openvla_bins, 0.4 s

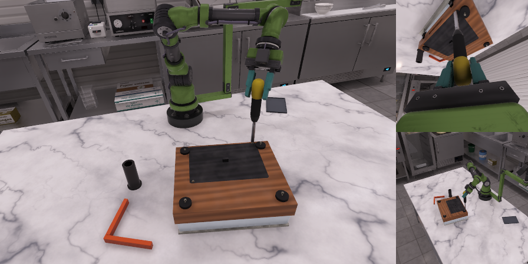R 168 -108 668, -22 97 6, 89 22 -39, 39. Camera 592, -5 -81 -58

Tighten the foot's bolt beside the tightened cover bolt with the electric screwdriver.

141 117 108 128 128 128 78
